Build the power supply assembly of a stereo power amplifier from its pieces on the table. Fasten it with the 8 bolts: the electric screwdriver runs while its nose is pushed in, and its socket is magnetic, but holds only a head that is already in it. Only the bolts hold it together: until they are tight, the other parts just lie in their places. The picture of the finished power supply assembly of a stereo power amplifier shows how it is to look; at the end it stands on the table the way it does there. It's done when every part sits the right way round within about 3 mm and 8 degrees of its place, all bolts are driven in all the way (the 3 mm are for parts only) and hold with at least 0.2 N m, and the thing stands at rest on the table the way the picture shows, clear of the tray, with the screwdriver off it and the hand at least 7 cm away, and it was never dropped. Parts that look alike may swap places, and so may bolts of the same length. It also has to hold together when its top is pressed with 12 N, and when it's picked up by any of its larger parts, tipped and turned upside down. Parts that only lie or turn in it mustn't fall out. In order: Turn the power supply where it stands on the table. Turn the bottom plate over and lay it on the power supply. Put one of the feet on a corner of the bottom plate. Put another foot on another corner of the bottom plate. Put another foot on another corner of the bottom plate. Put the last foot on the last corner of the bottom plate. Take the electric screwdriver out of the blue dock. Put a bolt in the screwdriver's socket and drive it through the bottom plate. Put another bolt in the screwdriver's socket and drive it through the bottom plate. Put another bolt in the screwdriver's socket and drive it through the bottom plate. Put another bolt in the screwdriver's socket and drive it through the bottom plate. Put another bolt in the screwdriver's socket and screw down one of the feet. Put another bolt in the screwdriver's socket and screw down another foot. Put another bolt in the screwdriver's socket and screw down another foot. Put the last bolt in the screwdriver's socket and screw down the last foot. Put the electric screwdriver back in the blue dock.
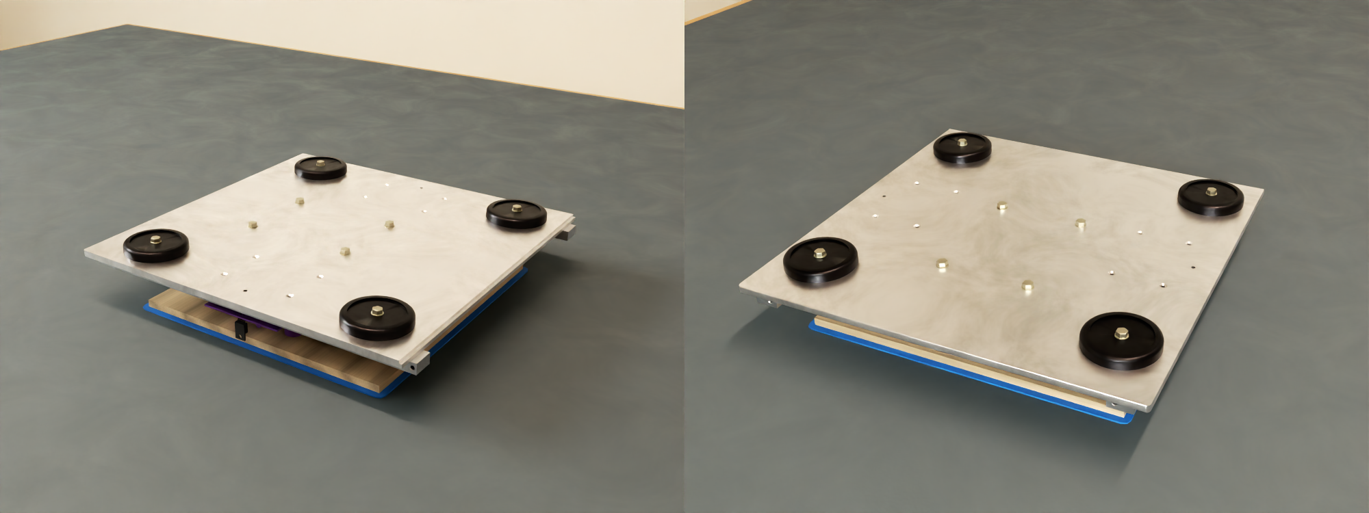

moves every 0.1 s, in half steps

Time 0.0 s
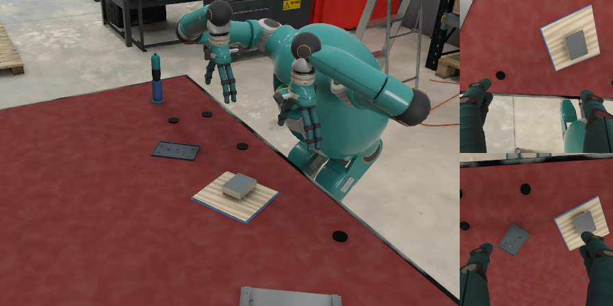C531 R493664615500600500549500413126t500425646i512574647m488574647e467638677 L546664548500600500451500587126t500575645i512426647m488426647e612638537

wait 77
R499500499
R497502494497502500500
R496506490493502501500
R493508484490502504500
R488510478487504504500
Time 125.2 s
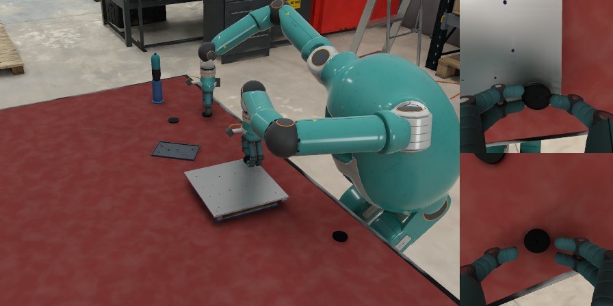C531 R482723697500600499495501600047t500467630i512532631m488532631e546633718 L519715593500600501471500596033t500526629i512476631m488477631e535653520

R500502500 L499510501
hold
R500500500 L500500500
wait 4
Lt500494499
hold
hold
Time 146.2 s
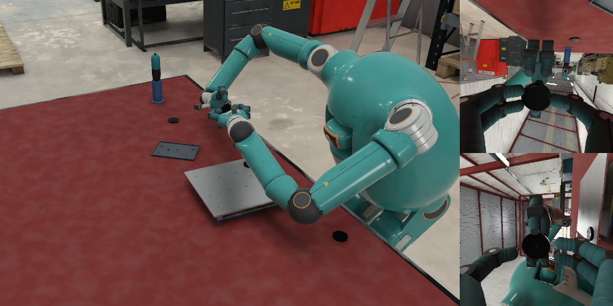C531 R500688629528474408508597475047t500467630i512532631m488532631e531654712 L500688628481516597402502480033t500526630i512476631m488476631e551696511

R481512545508500500500 L499502490499500501500
R470506550521500505500i500499500 L497496479493502507500
R460504554535500508500 L493496466480504513500
R451504559549500512500 L487498454467508523500
R447506558559500513500 L481500447457514530500
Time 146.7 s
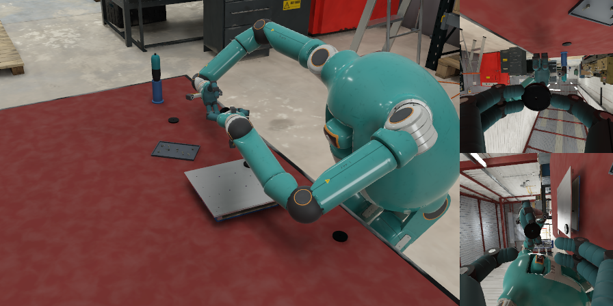C531 R490692644529500404502600501047t500467629i512531631m488532631e533649714 L498688621481528594402489484033t500526630i512476631m488476631e549690505

R444510555562500513500 L478504444448520532500
R441514555565500514500 L475506444445522532500
R441518555565502514500 L475510444445526532500
R443524553563504515500 L475514444448530529500
R443530553565504516500 L474516445448534526500
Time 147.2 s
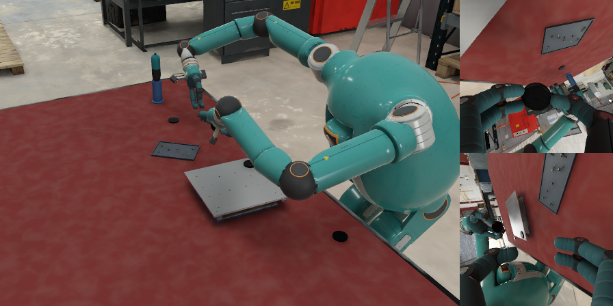C531 R476696658525553419492585552047t500467629i512531631m488532631e532643712 L492691607486563577409461515033t500526630i512476631m488476631e542669503

R444534552563504515500 L472520447447536522500
R443538550563504515500 L472524447447538519500
R443544550565504516500 L475530447450542517500
R446548550564504519500 L476534445450544514500
R450550549560504518500 L475538447450546511500
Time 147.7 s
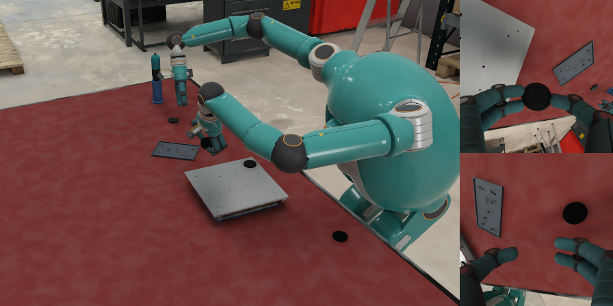C531 R459709675510594469486533593047t500467629i512531631m488532631e526642707 L485700589494592539436467569033t500526630i512476631m488476631e537656511

R456552544552504515500e474504475 L474540448450546505500
R465550533539504513500 L475540452455544501500e484488556
R480544519524502508500e485510487 L477540461463538499500
R494538508513500502500 L487542471473528498500
R496520501 L489528485484516501500
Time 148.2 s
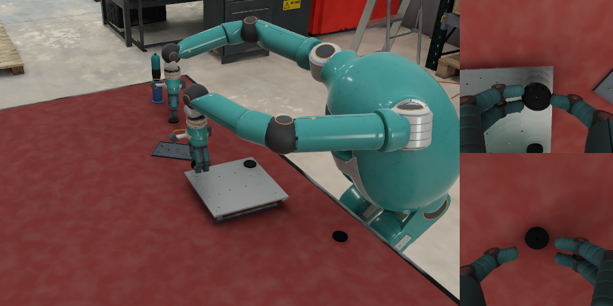C531 R450721684500600499487501599047t500467629i512531631m488532631e521645702 L478710576500600504468497595033t500526630i512476631m488476631e534652525

R504520499 L497536491494506500500
L497518497
L500510500
hold
hold
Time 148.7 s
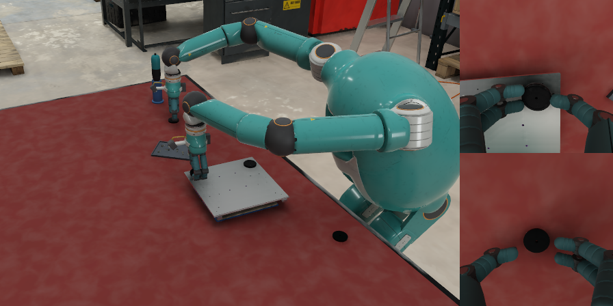C531 R451723684501600500487501599047t500467629i512531631m488532631e520646702 L478716575501600501471499596033t500526630i512476631m488476631e534655526

hold
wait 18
Li500507496
L499502499
L500506494
L502508496
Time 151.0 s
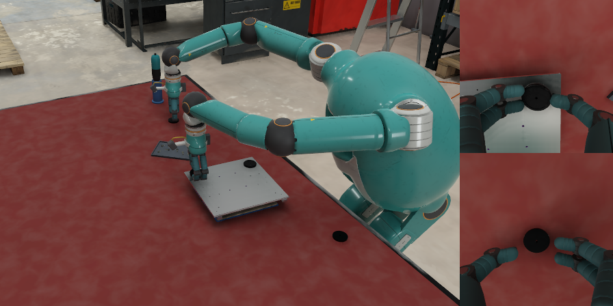C531 R451723684501600499487501599047t500467629i512531631m488532631e520646702 L478716575501600501471499596033t500526630i512476630m488476631e534655525

L500508497i500507497m500507497
L500506500
L500504500
L500502500
L500502500
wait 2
